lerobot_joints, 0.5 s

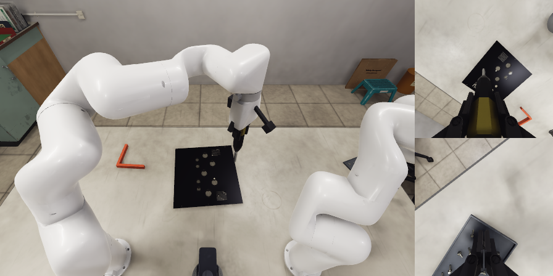R joints -21 29 -29 120 0 32 80, 374 -745 31, -15 -19 -97, -81 59 1, 2. L joints 47 15 7 85 -1 81 99, 389 -111 310, -1 0 -100, -70 71 0, 33. Camera -82 0 806, 66 0 -75, 0 -100 0
{"right_j1.pos": -20.8, "right_j2.pos": 29.2, "right_j3.pos": -29.0, "right_j4.pos": 119.8, "right_j5.pos": -0.1, "right_j6.pos": 32.0, "right_j7.pos": 80.2, "right_grip.pos": 2, "left_j1.pos": 47.4, "left_j2.pos": 14.6, "left_j3.pos": 6.8, "left_j4.pos": 85.1, "left_j5.pos": -1.4, "left_j6.pos": 80.6, "left_j7.pos": 99.1, "left_grip.pos": 37}

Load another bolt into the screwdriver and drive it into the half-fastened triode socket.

{"right_j1.pos": -19.8, "right_j2.pos": 25.2, "right_j3.pos": -30.4, "right_j4.pos": 119.0, "right_j5.pos": -1.5, "right_j6.pos": 37.0, "right_j7.pos": 79.4, "right_grip.pos": 0, "left_j1.pos": 47.4, "left_j2.pos": 14.8, "left_j3.pos": 6.8, "left_j4.pos": 83.7, "left_j5.pos": -1.5, "left_j6.pos": 81.9, "left_j7.pos": 99.0, "left_grip.pos": 0}
